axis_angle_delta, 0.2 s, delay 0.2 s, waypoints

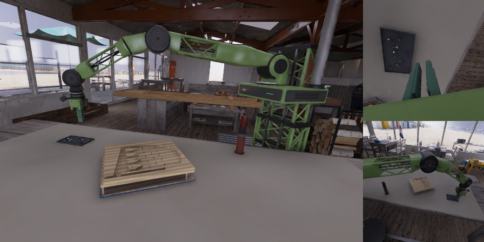R 1134 -206 84, -4 -9 -100, -12 -99 9, 12. Base. Camera 946 877 379, -34 -90 -26, -94 33 5

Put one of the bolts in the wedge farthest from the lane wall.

position: -0.2 0.9 -0.6; rotation: -0.43 0.29 0.85 17.5; gripper: 1.2
base: -0.1 0.0 0.0
